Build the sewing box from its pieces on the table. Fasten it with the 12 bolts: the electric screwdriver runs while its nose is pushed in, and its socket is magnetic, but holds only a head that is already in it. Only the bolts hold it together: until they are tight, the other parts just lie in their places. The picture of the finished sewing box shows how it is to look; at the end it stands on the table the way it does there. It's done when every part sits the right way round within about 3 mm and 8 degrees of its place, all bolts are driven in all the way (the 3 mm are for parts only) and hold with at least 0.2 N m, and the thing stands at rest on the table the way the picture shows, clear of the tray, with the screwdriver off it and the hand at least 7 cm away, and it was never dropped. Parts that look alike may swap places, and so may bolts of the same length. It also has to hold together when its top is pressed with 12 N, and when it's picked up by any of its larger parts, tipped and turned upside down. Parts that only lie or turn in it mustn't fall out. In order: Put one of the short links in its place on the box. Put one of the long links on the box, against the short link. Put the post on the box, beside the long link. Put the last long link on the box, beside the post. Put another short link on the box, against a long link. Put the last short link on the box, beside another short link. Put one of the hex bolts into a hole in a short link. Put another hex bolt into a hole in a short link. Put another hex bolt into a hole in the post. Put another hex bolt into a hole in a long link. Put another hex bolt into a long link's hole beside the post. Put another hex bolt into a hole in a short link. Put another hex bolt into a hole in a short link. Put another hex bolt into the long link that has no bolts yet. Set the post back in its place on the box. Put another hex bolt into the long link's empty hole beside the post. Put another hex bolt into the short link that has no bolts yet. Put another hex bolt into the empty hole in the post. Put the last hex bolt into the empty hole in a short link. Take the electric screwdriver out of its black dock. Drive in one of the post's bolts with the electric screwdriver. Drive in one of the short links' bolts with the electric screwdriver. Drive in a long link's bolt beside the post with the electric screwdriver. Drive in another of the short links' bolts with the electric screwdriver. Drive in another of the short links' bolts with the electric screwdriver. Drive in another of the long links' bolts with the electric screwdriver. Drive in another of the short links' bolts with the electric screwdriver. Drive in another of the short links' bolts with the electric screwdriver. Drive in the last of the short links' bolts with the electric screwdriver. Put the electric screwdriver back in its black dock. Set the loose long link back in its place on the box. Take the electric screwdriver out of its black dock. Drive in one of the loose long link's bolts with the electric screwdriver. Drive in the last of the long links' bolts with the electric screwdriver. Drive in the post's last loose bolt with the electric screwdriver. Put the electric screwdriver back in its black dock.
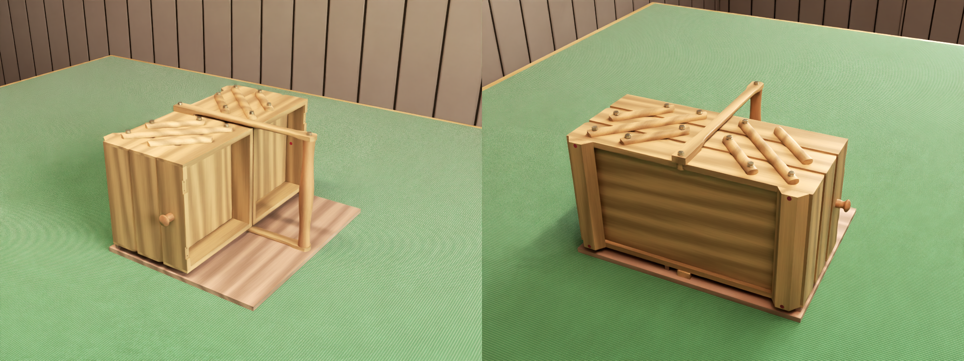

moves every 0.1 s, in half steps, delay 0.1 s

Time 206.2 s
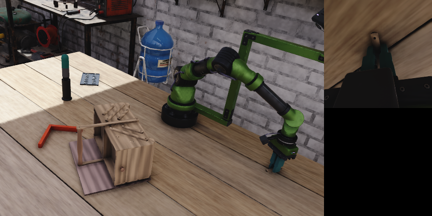C529 R628676468500600501536501407011e563580485

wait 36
R500504500500500500496
R500494500
R498478501
R482458497500504500500
R458446494500506500500e454464514
R436446489500510500500
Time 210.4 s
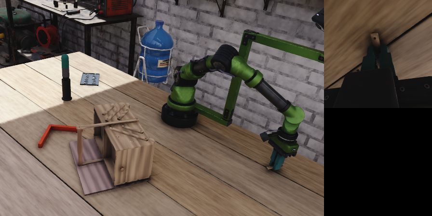C529 R627671468500600500535500406011e561577486

R420452485500512500500
R413458483500514500500
R411460482503514501500
R411462482503514501500
R406462481501514502500
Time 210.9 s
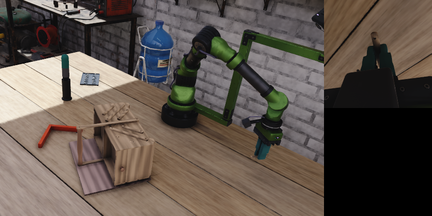C529 R606659464501600500524500403011e544565493

R404462482501514502500
R407460483500514500500
R407458483500514500500
R407458483501514502500
R407460483501514502500e466482546
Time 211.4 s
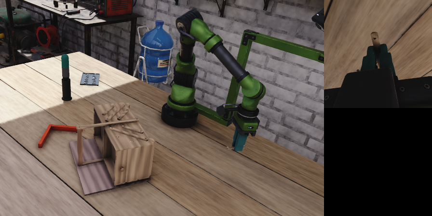C529 R581648460501600500511500401011e530556506

R409460484500514500500
R407460485500514500500
R407460483501514502500
R406462481501514502500
R406462481500514500500
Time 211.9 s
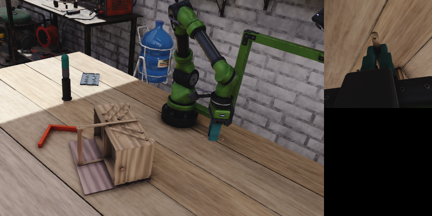C529 R556637455500600500498500400011e523551519

R406464481500514500500
R406468481501514502500
R404474482501514502500
R404478482500514500500
R400482483500514500500
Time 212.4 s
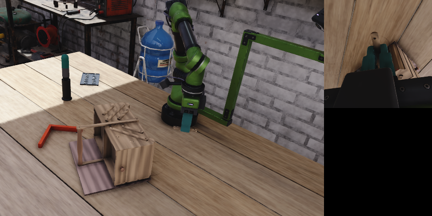C529 R531628450500600500485500401011e519550524

R398484482501514502500
R398490482500514500500
R398496482500514500500
R402502480501512502500
R409504482501512502500
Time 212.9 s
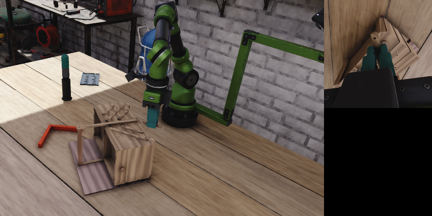C529 R504624445501600501472501404011e510555522

R424512486498510501500
R445526490498508501500e467524489
R469532493
R489528497500502500500
R498518501
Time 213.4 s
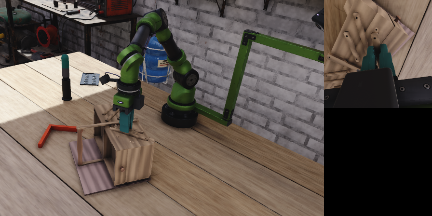C529 R487629442501600500465500406011e502561517

hold
hold
hold
R502500499
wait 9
R500508500
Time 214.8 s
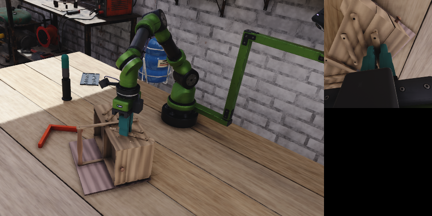C529 R487631442501600500465500406011e501561517

R500520500500498500500
R500524500
R500520500
R500514500
R500508500
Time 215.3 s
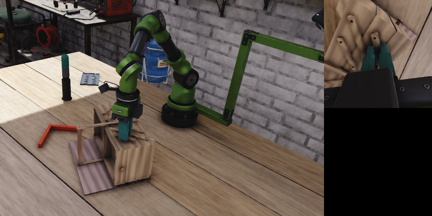C529 R487636442501600500465500406011e500562517

R500504500
hold
R502502499
R502502499
R502504499
hold
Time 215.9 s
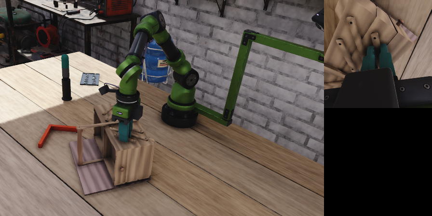C529 R487637442501600500465500406011e500563516

hold
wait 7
R501502497500500500515
R499500498500500500510
hold
hold
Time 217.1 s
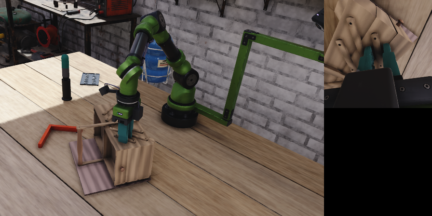C529 R487637441500600501465501406026e500563516

hold
hold
hold
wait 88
R501490502
R501474502500500500508
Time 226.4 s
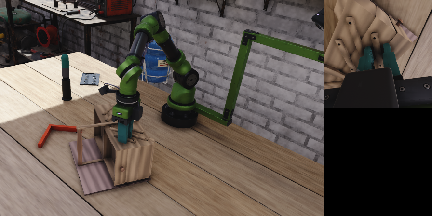C529 R487637441500600500465501406021e500563516

R495462516500508500500
R485460545500520500500
R473464569500530500500
R469468581500536500500
R468472585500538500500
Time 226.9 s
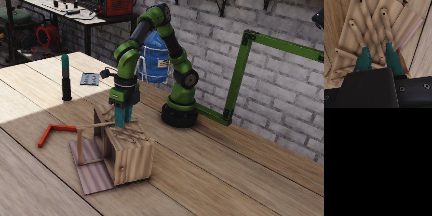C529 R483628452500600500451500413029e504557524

R466474586502538499500
R466476586502536499500
R467478588502536499500
R468480585500538500500
R469484581500538500500
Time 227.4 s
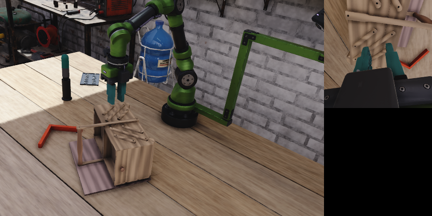C529 R474621475500600500424500435029e516549537

R466490580502536499500
R464496580502536499500
R462504581500538500500
R462508581500538500500
R464514580502536499500e509498503
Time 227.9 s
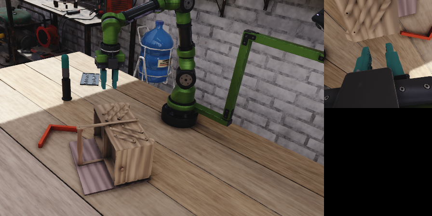C529 R465620497500600499406500465029e525546543

R464518578502536499500
R462522575500536500500
R459528576500538500500
R462532575500538500500e484504503
R469534575500536500500
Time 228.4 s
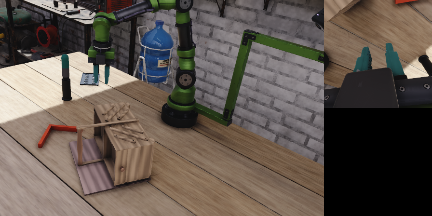C529 R454626517501600499400501499029e524546545

R471534574502536499500
R466536580503538501500
R466536580501538502500
R471536580500536500500e470510503
R472536584500536500500
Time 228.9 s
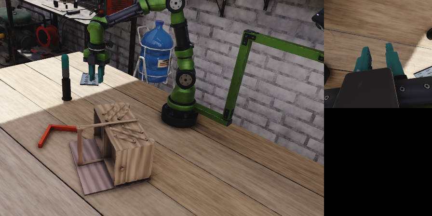C529 R446635538501600499406501533029e518547547

R472536586501536502500e465512502
R474534590501538502500
R475534587500538500500
R477536589500538500500e456522507
R479536588502536499500
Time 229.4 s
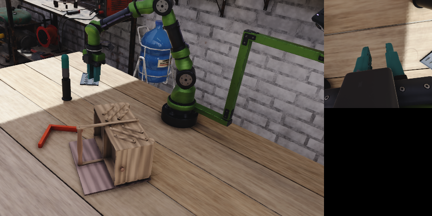C529 R439645562501600499423501564029e508551549

R481536586502536499500e452528507
R480538590501538502500
R482540589501536502500e447536512
R484538591500536500500e446542508
R486536588500536500500e443548505
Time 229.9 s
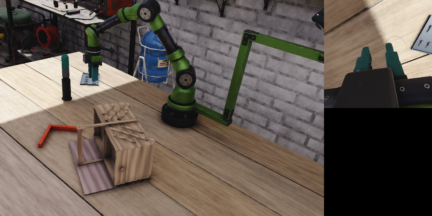C529 R434655585500600499448501586029e495559552

R489536591501538502500e446552515
R491536593501538502500e447558519
R493536592502536499500e446566521
R493532580502530499500e453566517
R497526564501526502500e462558514
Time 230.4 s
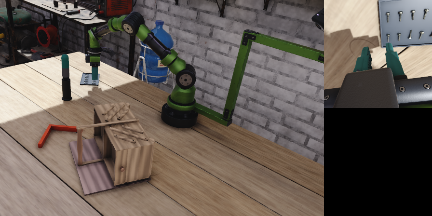C529 R431665609501600499480501598029e480575556

R500518546501520502500e474544510
R501514529500512500500
R500508515500506500500
R500502506
hold
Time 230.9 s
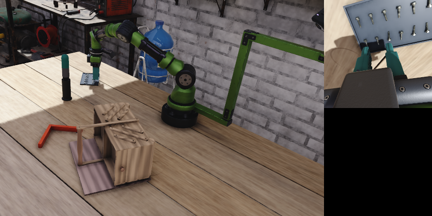C529 R431669618500600499493501600029e473585559

hold
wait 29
R496504499500498500483
R491510499500494500500
R487514498500492500500e491518497
R485516498500490500500
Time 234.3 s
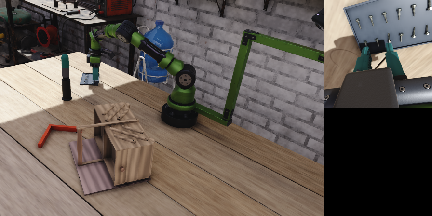C529 R430670618500600499491501600027e473586560

R489516499500492500500e490520495
R494512502
R496510499501498502500
R500510500
R500510500
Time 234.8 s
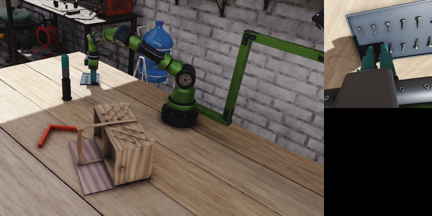C529 R427673618500600499486501599012e471590559

R500510500
R500508500
hold
R502504499499500498488
hold
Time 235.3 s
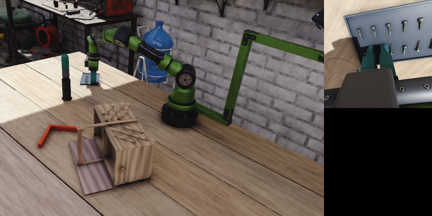C529 R427675618499600499486501599012e471591559

R503504501500500500500
Re496506495
hold
hold
hold
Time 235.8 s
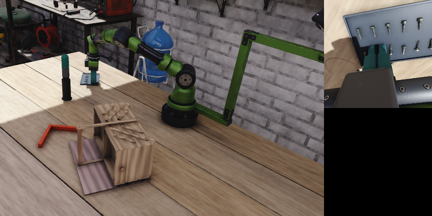C529 R427675618499600499485501599006e470591559

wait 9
R501502497
R501492497500502500500
R501484497500508500500
R502484499500516500500
R502490499500526500500
R500494500500532500500
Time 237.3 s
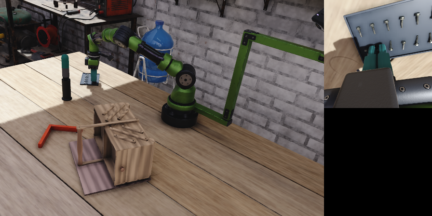C529 R428673618499600499494501600006e471590558

R500498500499536498500
R501498502500538500500
R503498501500538500500
R502500499500538500500
R502500499500538500500
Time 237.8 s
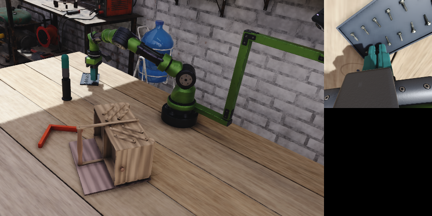C529 R428672618500600499528501596006e470592557

R502498499500538500500
R502498499500534500500e493512492
R502500499500530500500
R500502500500524500500
R500500500500516500500
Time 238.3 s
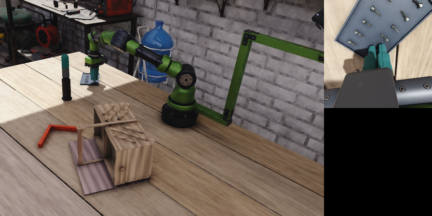C529 R428672618499600499556501583006e468594554

R500498500500510500500
hold
hold
hold
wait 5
Re504490507
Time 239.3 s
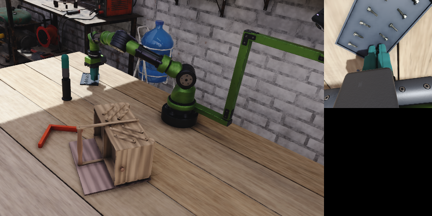C529 R428671618499600499561501579006e468594554

Re512476517
R500500500e515470522
Re518470524
Re518474524
hold
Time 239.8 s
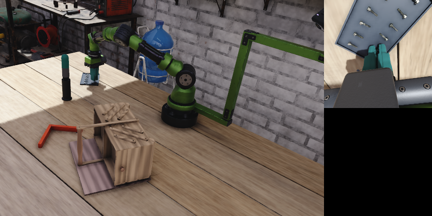C529 R428672618499600499561501579006e471589558

hold
hold
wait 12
R500500500500504500500
R500500500500510500500
R500500500500518500500e493510492
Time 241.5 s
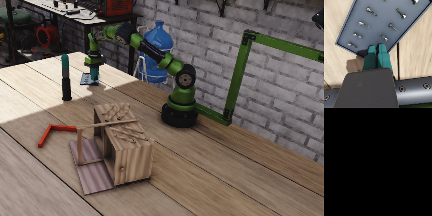C529 R428672618499600499563501578006e472587560

R500500500500526500500
R500500500500532500500
R500500500500536500500
R498502501500538500500
R500502500500538500500
